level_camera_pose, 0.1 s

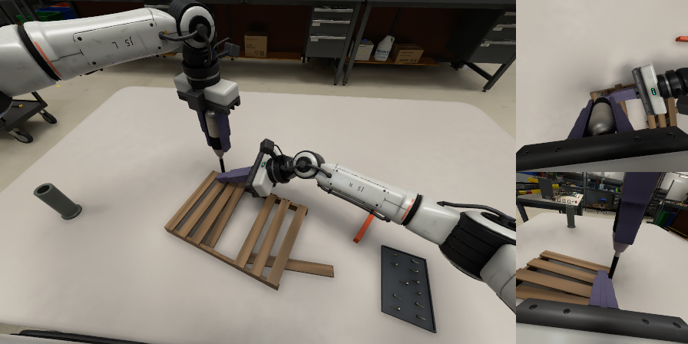R -104 461 392, -84 47 26, 29 -1 96, 0. L -101 348 413, 2 100 4, 87 0 -50, 36. Base. Head 6 48. Camera 507, 0 74 67, 100 0 0
R474615348416547526529499596000 L475587353502600504587500450036 B500500500 E500500

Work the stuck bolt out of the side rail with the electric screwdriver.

R475619347417550525529500596000 L474587352503600506587500450000
